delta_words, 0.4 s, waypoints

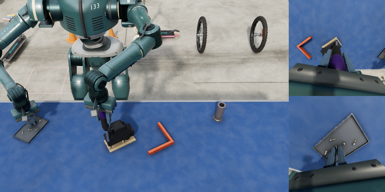R -566 1015 794, 0 100 0, -78 0 -62, 9. L -170 810 655, 1 100 -1, -96 1 28, 35. Base. Camera 1035, -1 72 69, 100 1 0

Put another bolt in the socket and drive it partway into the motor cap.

R down 5 near 1 tipaway 0 open 1 L down 7 tipaway 0 close 35
